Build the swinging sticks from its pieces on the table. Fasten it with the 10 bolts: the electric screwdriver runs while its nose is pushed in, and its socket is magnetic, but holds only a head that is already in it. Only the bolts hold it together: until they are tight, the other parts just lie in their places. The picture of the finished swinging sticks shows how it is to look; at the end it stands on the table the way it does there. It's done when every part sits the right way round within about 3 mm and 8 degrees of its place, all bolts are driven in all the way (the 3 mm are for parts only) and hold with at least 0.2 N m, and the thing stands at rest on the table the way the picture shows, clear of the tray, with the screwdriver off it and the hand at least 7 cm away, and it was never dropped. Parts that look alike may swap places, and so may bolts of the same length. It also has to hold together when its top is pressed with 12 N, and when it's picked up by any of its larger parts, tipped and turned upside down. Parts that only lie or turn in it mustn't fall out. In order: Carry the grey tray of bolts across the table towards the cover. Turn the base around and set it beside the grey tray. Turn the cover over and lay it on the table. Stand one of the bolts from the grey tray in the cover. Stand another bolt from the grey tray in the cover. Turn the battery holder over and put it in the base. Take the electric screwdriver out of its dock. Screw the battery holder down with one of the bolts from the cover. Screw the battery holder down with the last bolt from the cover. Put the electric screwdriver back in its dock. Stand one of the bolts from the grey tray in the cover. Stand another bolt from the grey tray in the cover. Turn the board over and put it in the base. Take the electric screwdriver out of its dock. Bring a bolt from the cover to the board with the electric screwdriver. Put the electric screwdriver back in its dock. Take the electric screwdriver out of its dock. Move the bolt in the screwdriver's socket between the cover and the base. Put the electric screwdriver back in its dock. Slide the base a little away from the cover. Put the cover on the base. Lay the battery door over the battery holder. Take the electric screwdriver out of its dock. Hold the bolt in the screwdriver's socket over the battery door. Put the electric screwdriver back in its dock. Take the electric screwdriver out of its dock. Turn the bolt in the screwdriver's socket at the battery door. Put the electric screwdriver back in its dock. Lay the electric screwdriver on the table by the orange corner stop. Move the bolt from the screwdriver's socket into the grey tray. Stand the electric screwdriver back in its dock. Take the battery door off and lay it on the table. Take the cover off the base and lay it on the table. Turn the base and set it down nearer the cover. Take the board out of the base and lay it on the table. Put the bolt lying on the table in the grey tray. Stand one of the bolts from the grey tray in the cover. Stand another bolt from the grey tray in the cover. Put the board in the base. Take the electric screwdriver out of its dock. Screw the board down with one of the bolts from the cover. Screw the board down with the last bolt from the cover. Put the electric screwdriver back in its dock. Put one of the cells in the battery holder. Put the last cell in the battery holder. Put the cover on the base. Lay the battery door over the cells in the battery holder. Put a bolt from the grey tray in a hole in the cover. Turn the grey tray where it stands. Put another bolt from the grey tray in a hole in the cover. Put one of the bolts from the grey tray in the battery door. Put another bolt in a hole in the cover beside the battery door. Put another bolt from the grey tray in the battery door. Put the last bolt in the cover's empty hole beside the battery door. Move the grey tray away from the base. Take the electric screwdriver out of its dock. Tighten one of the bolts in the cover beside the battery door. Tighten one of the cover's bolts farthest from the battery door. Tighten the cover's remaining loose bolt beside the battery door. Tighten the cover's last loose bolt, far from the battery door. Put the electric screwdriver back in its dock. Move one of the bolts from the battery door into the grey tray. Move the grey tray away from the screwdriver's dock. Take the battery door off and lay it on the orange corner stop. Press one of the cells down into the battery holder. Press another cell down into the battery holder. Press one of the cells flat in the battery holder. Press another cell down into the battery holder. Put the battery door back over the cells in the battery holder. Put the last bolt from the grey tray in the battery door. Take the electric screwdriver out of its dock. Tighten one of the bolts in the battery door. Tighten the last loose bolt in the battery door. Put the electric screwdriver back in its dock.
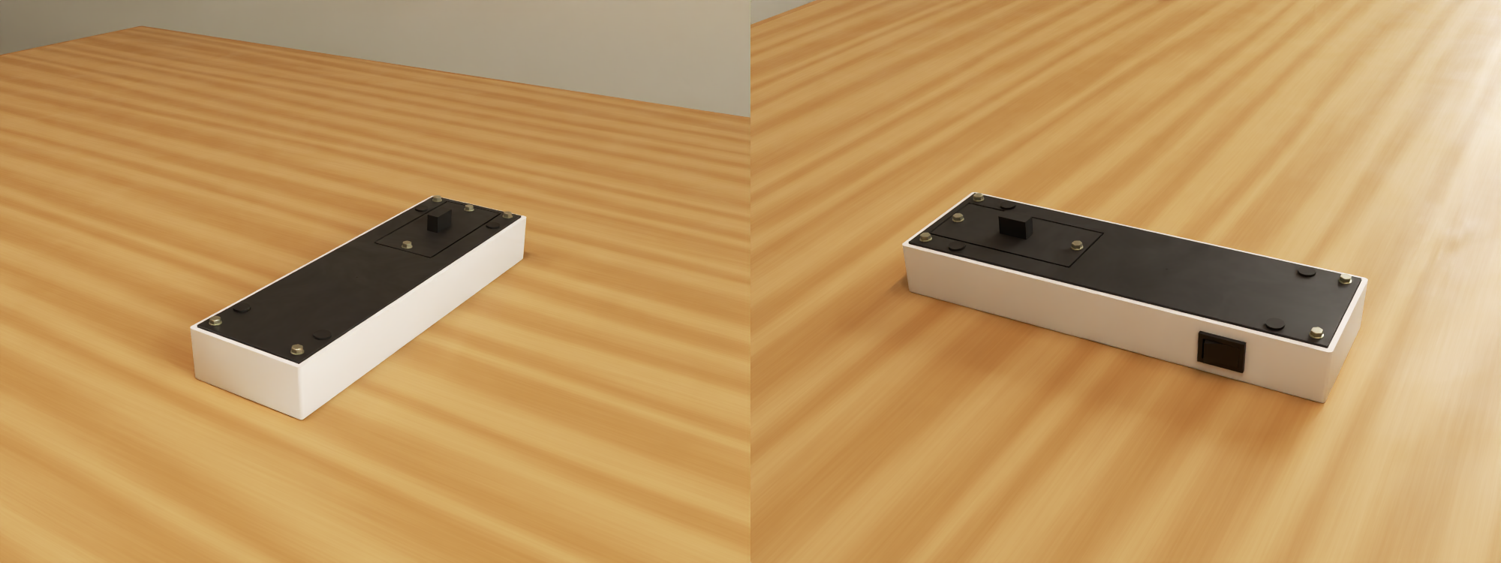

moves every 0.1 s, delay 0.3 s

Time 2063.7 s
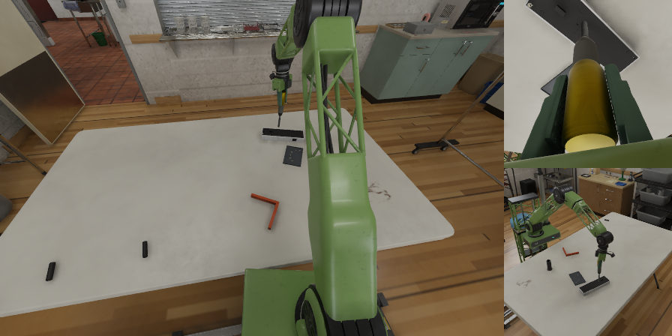C548 R540635489512599490564500577034e540521392 E502548

R500499500501502500500
R499500499501508500500
R499500497501516501500
R498501497501521501500
R498500496501524501500
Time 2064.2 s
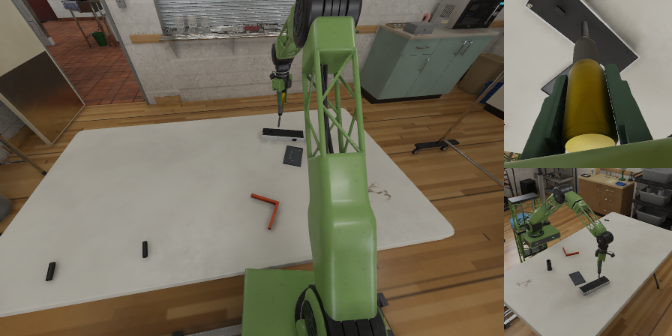C548 R540636489512599490565500576034e540521392 E502548

R497501495500526501500
R498500495500527500500
R497501496500527500500
R498501496499526500500
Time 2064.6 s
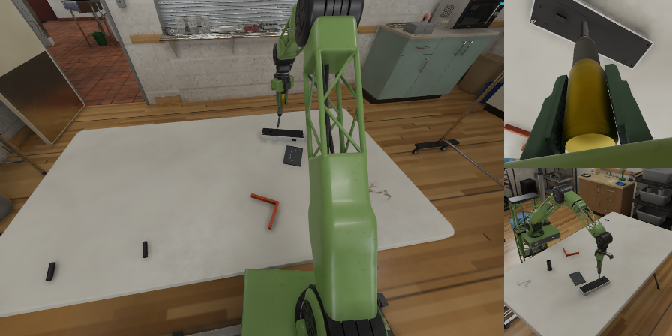C548 R539636488507599488585500553034e541521392 E502548

R499501496499524500500
R499500496499519500500
R499500497499514500500
R500500499500509500500
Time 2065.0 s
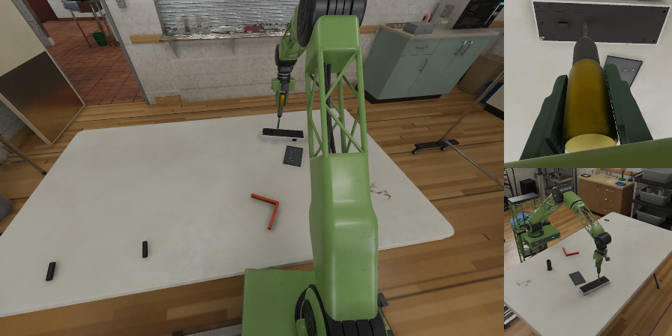C548 R538637486502599486599500514034e543521392 E502548

R500499500500504500500
hold
hold
hold
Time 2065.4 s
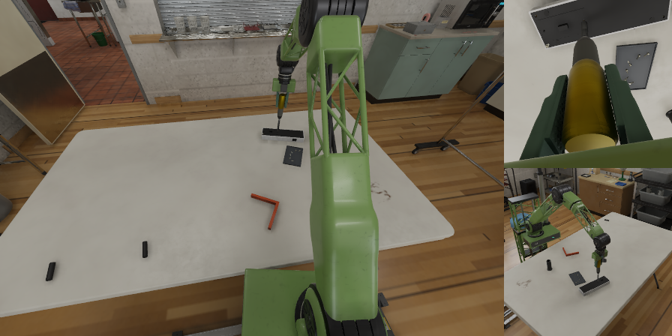C548 R538638485498599484600500490034e543521392 E502548

R500499500
hold
hold
hold
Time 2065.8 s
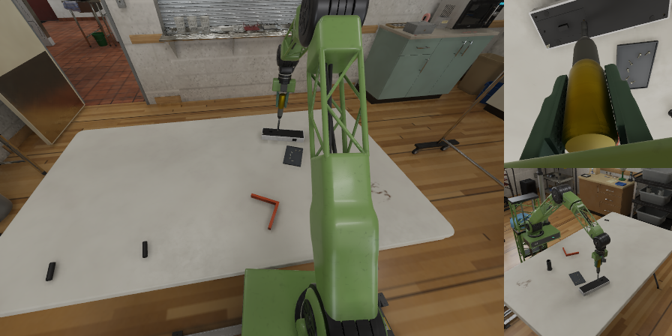C548 R538637485498599484599500490034e543521392 E502548

hold
hold
hold
hold
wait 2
